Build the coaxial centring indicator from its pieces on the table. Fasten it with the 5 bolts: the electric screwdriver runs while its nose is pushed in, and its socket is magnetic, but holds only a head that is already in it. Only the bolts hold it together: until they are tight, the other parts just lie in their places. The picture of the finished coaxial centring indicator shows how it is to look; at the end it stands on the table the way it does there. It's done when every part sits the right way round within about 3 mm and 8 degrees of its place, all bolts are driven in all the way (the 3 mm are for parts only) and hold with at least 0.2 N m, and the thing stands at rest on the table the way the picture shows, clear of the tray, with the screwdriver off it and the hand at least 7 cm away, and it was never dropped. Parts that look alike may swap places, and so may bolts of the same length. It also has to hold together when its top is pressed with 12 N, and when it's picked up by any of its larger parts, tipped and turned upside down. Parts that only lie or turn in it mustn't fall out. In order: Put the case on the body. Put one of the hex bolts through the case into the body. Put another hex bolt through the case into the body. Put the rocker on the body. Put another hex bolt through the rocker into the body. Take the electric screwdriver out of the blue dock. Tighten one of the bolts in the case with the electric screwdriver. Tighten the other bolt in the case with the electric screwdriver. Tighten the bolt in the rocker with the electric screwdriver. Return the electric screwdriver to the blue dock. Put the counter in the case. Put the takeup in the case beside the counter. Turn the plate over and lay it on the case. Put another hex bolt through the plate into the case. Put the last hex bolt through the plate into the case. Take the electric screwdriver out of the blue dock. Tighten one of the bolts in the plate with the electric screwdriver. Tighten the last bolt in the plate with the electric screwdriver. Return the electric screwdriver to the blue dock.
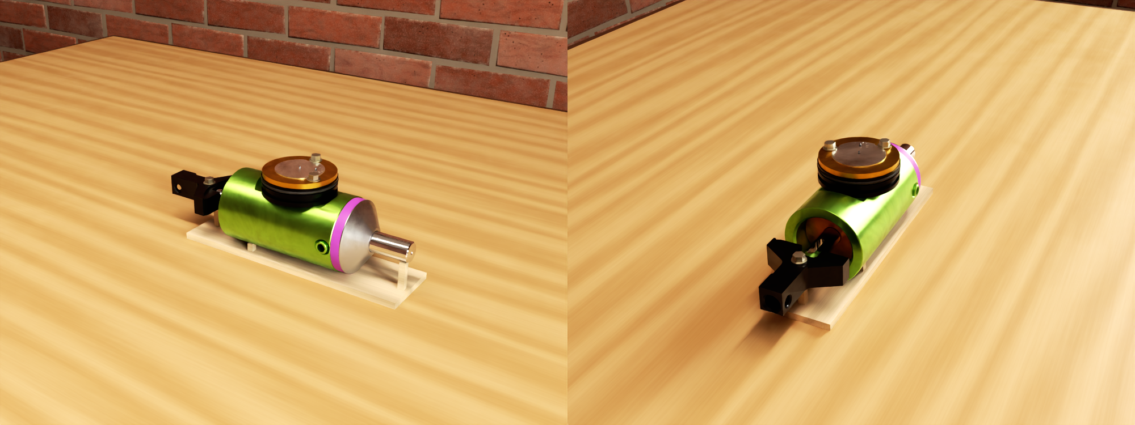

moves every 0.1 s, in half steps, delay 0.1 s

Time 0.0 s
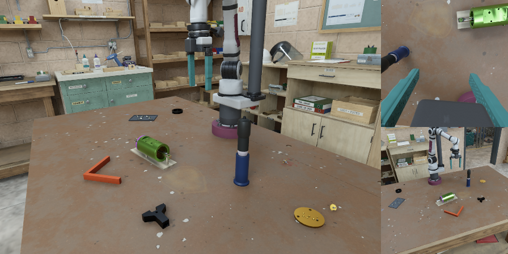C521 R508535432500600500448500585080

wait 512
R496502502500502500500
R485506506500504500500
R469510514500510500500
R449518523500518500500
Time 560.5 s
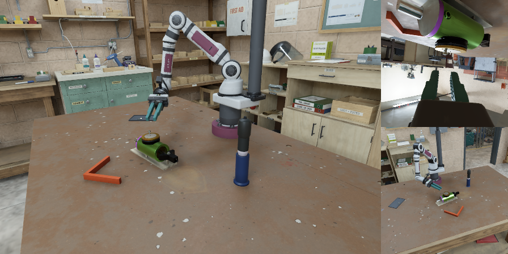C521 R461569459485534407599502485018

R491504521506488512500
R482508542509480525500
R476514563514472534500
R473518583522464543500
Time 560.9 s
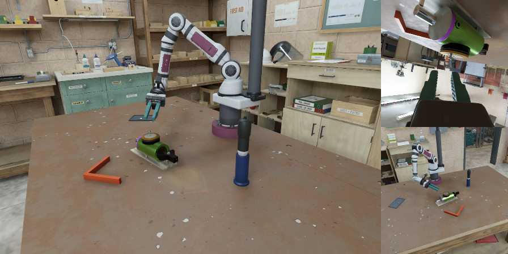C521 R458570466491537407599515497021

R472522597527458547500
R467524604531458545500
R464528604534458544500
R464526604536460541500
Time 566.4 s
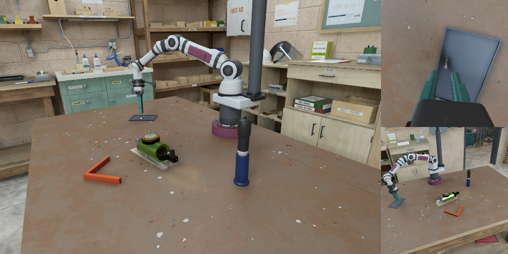C521 R429594561501599486497514599021

R498526499
R500518500
R500512500
R500506500
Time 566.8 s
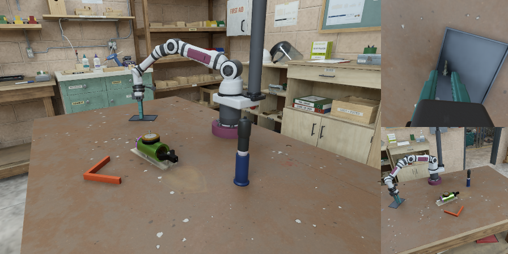C521 R429600561501599486494514599021

R500504500
hold
hold
R500500500500500500479
hold
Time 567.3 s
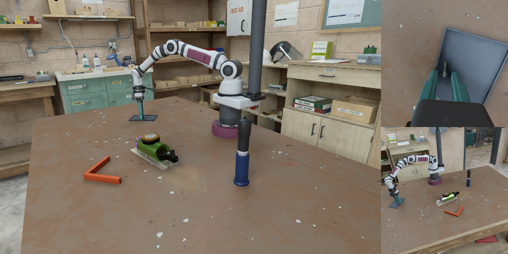C521 R429601561501599486494514599021

hold
hold
hold
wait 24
R498494499
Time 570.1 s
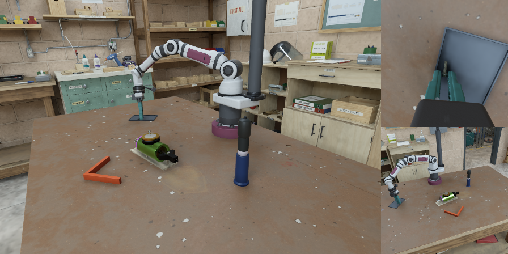C521 R429601561501599486494514599011

R499484494498500499500
R503474480497500495500
R508468461493502492500
R511464437487504487500
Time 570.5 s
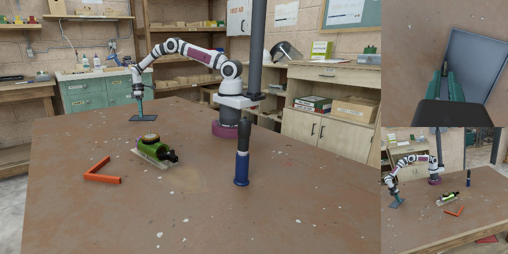C521 R430597558503599485495516599011

R514462414481506482500
R518466400479508478500
R521468392478508473500
R524470392477508472500
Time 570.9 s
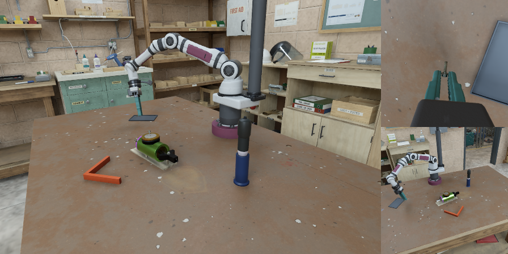C521 R433589539515595473503527596011

R527468394476510469500
R528468393477510467500
R528468393479512466500
R529470391478512463500
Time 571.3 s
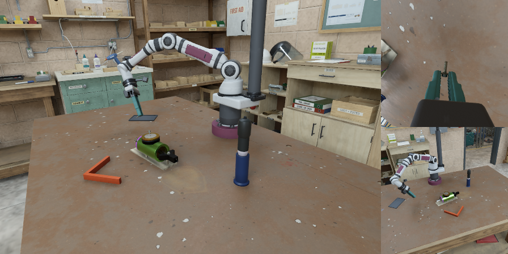C521 R439582517533585458517538591011

R529470391480512461500
R529472391481512460500
R528476393482512458500
R525478393485512455500
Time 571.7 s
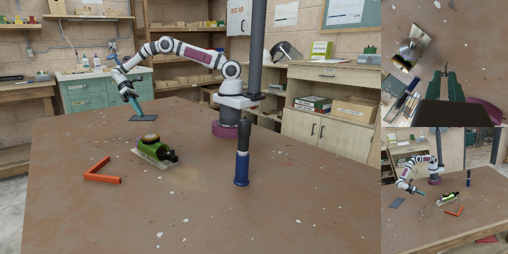C521 R446576494550567445537541583011

R524480392487514455500
R523484389490514454500
R522490390493514454500
R522492388496514454500
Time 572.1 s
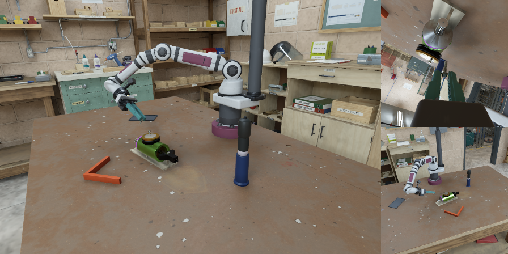C521 R451572470563544436556531577011

R522494390499514453500
R521498402502512458500
R518502418501512466500
R513504441501508476500
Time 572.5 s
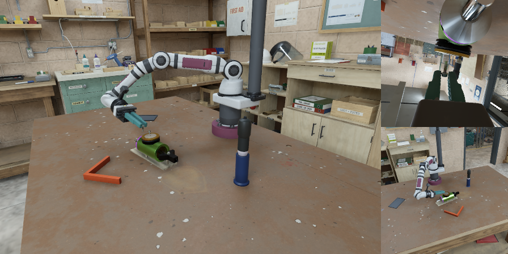C521 R456572448568523431569510572011

R508504463501506486500
R505502484
hold
R500500500
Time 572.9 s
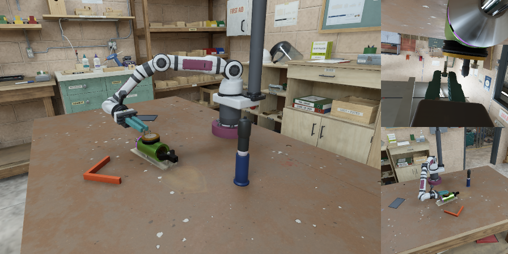C521 R458572442568518428572503569011

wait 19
R498502499501500498500
R497504500
R499508502
R500510500
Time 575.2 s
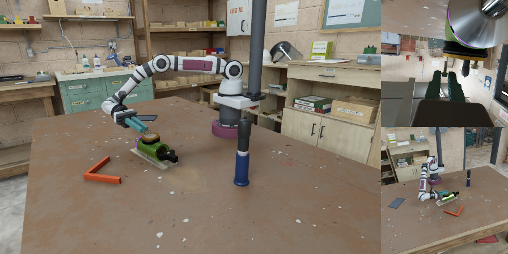C521 R458573442568518429572502569011

R500508500501500498500
hold
R500502500
hold
